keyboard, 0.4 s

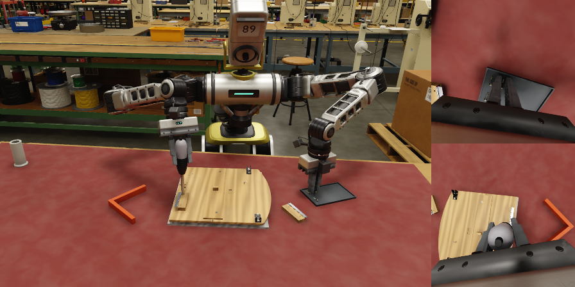R -96 473 905, 12 90 -41, -96 0 -28, 33. L 324 613 979, 0 100 0, 91 0 41, 9. Base. Camera 628, 0 42 91, 100 0 0

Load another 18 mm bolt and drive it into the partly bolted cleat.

R> f1 w1 x9 L> x9
